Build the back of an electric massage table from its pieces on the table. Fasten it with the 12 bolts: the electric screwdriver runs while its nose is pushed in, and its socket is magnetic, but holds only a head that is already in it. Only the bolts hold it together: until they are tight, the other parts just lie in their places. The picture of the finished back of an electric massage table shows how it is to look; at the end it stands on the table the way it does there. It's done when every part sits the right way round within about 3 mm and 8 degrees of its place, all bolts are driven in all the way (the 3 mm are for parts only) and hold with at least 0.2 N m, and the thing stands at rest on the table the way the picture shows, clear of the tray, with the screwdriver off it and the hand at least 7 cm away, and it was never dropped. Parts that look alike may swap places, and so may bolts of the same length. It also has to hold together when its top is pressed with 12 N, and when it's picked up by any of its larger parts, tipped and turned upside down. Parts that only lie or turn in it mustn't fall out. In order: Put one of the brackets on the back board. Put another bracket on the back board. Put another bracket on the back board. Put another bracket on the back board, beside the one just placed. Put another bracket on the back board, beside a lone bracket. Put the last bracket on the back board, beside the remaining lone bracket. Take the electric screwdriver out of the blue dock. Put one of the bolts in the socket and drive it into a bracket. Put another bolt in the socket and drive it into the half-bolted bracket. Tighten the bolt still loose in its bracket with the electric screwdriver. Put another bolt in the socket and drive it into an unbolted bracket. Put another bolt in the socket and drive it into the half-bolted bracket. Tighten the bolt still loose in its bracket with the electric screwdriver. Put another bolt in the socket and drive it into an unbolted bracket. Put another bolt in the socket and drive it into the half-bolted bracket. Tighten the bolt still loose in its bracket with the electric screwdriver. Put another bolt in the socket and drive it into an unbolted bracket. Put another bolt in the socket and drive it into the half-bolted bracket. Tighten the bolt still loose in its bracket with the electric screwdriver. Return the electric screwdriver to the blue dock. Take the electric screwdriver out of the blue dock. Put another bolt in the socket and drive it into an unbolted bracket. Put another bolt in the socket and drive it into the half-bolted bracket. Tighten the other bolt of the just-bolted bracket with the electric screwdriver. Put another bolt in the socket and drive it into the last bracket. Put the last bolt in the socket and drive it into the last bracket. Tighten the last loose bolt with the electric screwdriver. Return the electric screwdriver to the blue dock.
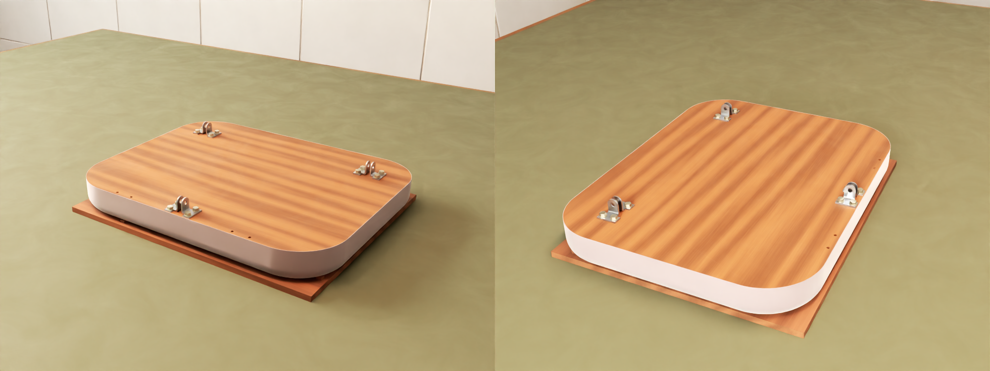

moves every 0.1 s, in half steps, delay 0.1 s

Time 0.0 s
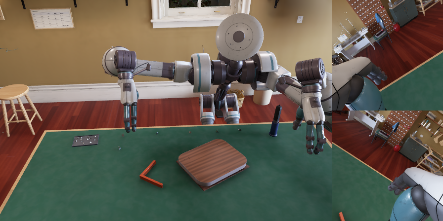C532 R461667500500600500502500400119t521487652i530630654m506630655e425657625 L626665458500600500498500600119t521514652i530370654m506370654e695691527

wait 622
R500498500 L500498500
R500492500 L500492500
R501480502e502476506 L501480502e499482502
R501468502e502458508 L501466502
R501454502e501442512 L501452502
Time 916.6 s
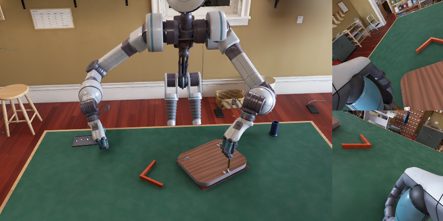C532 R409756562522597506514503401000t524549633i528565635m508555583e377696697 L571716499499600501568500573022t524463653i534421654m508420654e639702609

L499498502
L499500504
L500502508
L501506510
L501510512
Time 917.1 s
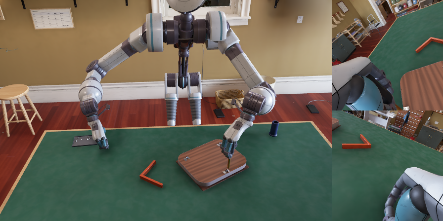C532 R409756562522597506514503401000t524549633i528565635m508555583e377696697 L571716500499600501568500573022t524463653i534421654m508420654e639702610

L501514512
L501512512
L500510508
L499506504
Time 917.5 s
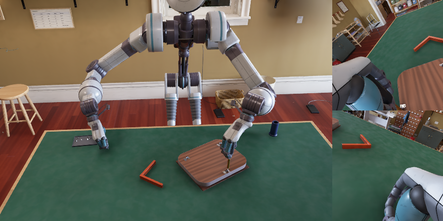C532 R409756562522597506514503401000t524549633i528565635m508555583e377696697 L571719503499600501568500573022t524463653i534421654m508420654e641704612

L501504502
L500500500
hold
hold
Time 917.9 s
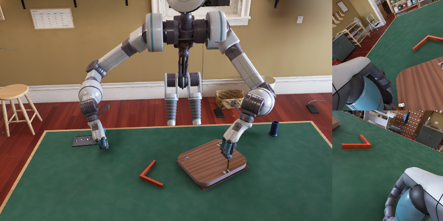C532 R409756562522597506514503401000t524549633i528565635m508555583e377696697 L571720503499600501568500573022t524463653i534421654m508420654e641705613

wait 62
L500498500
L500500500
hold
hold
L500500500
hold
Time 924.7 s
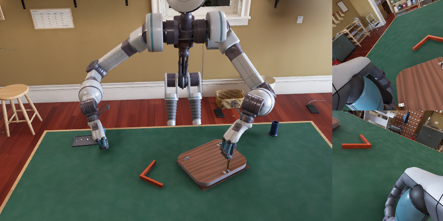C532 R409756562522597506514503401000t524549633i528565635m508555583e377696697 L571721503499600501568500573022t524463653i534421654m508420654e641705613

hold
L501498502
L501500502
L500500500
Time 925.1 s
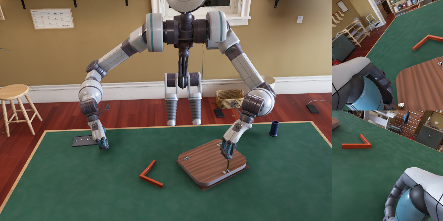C532 R409756562522597506514503401000t524549633i528565635m508555583e377696697 L571721503499600501568500573022t524463653i534421654m508420654e641705613

hold
L498498499
hold
L496498501
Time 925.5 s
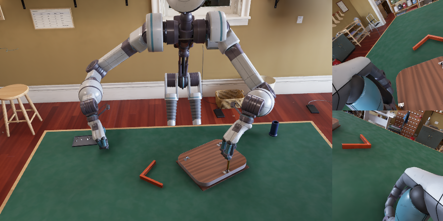C532 R409756562522597506514503401000t524549633i528565635m508555583e377696697 L571721503499600501568500573022t524463653i534421654m508420654e640705613

L498498501
L498500501
hold
hold
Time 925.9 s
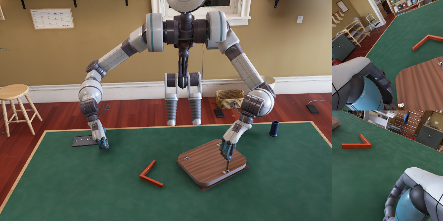C532 R409756562522597506514503401000t524549633i528565635m508555583e377696697 L570722503499600501568500573022t524463653i534421654m508420654e640705613

L500498500
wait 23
L500500500
L500502500
L498504501
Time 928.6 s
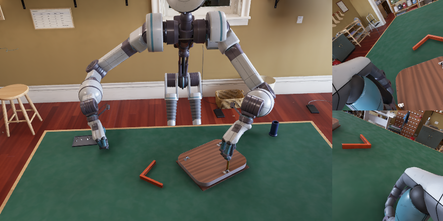C532 R409756562522597506514503401000t524549633i528565635m508555583e377696697 L570722503499600501568500573022t524463653i534421654m508420654e640705613

L500506500
L500508500
L500510500
L500510500
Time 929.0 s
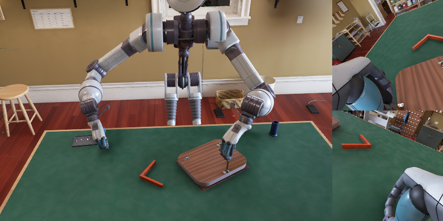C532 R409756562522597505514502401000t524549633i528565635m508555583e377696697 L570722503499600501568500573022t524463653i534421654m508420654e640705613

L500510500
L502508499
L502508501
hold
